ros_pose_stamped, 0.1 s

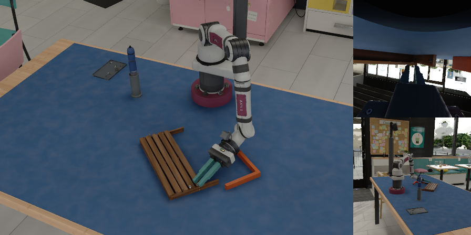R 502 181 39, 92 -28 -28, 29 96 1, 12. Camera 1446 665 1130, -68 -40 -61, -46 88 -6
pose: {position: {x: 0.5020, y: 0.1811, z: 0.0391}, orientation: {x: 0.121, y: 0.790, z: -0.087, w: 0.595}}
gripper: {position: 0.0121}

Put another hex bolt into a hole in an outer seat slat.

pose: {position: {x: 0.5020, y: 0.1811, z: 0.0483}, orientation: {x: 0.121, y: 0.790, z: -0.087, w: 0.595}}
gripper: {position: 0.0211}
